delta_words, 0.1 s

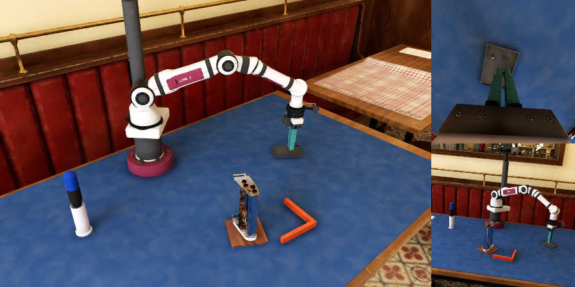R 293 769 1232, 0 100 0, 17 0 -99, 6. Camera 804, 0 52 85, 100 0 0

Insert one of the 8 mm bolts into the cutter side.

R up 6 tipaway 0 close 6
